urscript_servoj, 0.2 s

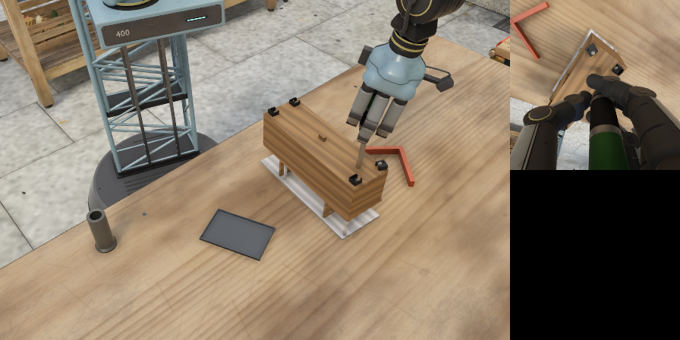R joints -36 49 -22 66 12 77 60, 788 307 1038, -12 -14 -98, 72 -70 1, 24, tips 0 -15 175, 30 -4 174, 0 32 179, -30 -3 174. Torso joints 505. Base. Camera 1377 -184 1638, -65 28 -71, 39 92 0
servoj([-0.6317, 0.8555, -0.3900, 1.1505, 0.2022, 1.3485, 1.0537])
rq_move(215)
set_thumb([0.000, -0.015, 0.175])
set_index([0.030, -0.004, 0.174])
set_middle([0.000, 0.032, 0.179])
set_ring([-0.030, -0.003, 0.174])
set_torso([0.505])
set_base([0.000, 0.000, 0.0000])

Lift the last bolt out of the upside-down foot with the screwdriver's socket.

servoj([-0.6305, 0.8583, -0.3885, 1.1498, 0.2037, 1.3490, 1.0526])
rq_move(240)
set_thumb([0.000, -0.001, 0.169])
set_index([0.030, -0.004, 0.173])
set_middle([0.000, 0.008, 0.172])
set_base([0.000, 0.000, -0.0002])
